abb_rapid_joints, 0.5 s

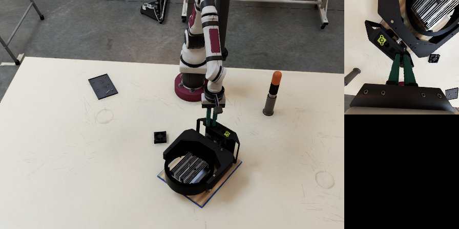R joints -13 18 112 -15 58 171, 349 81 164, 0 0 -100, 11 -99 0, 9. Camera 1338 30 1267, -68 -6 -73, -9 100 0
MoveAbsJ [-13.1,18.5,111.8,-15.2,57.6,171.3], vmax, fine, tool0;
g_MoveTo 9.2;

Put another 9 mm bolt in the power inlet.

MoveAbsJ [-10.2,15.7,112.2,-15.1,61.7,164.8], vmax, fine, tool0;
g_MoveTo 9.6;
